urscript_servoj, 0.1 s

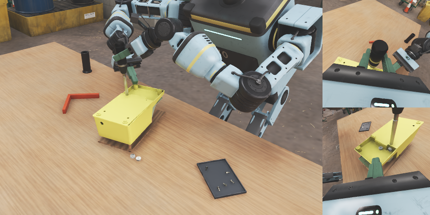R joints 128 77 -111 125 -48 25 121, 454 -191 127, 29 83 -48, 95 -32 2, 0. L joints 106 7 -59 97 -120 63 17, 542 -157 263, 36 -77 -53, -90 -43 1, 32. Torso joints 334. Base. Camera 1160 668 656, -61 -61 -51, -71 70 0
servoj([2.2269, 1.3407, -1.9449, 2.1813, -0.8445, 0.4420, 2.1165]) # right
rq_move(255) # right
servoj([1.8432, 0.1221, -1.0290, 1.6950, -2.1024, 1.1033, 0.2940]) # left
rq_move(180) # left
set_torso([0.334])
set_base([0.000, 0.000, 0.0000])

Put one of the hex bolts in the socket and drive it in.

servoj([2.2233, 1.3237, -1.9686, 2.1680, -0.8739, 0.4464, 2.1380]) # right
servoj([1.8442, 0.1177, -1.0301, 1.6866, -2.1027, 1.1006, 0.2903]) # left
rq_move(203) # left
